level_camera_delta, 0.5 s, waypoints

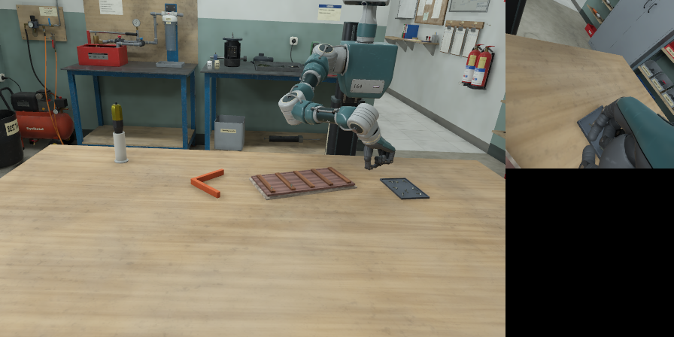R 419 470 1161, 6 100 2, 80 -5 60, 0, tips 17 36 106, 18 58 108, 6 43 74, -10 40 66, -21 39 59. Base. Camera 527, 2 38 92, 100 -4 0

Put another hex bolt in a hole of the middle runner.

R583538514516484513501t500499500i500500500m500500500r500500500l500500499 B500500500
